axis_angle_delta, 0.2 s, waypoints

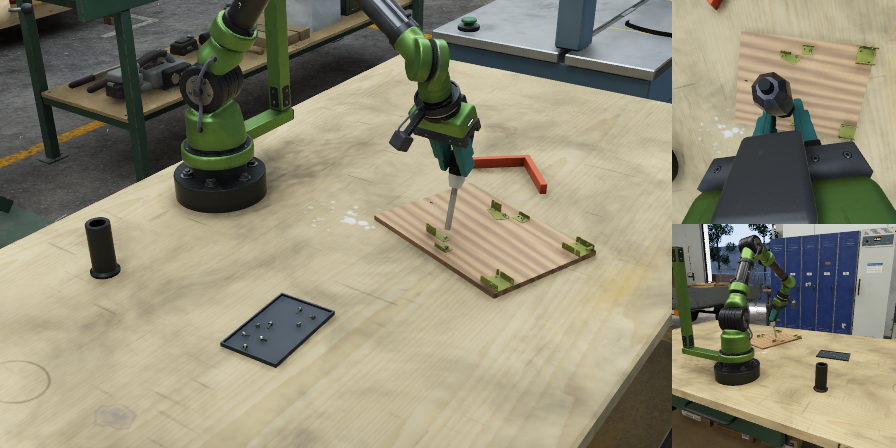R 442 90 901, 2 44 -90, 100 -4 0, 28. Camera 1064 -1059 1503, -53 70 -48, 80 59 -2

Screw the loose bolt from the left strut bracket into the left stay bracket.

position: 0.1 0.9 0.2; rotation: 0.31 -0.14 0.94 3.0; gripper: 0.0
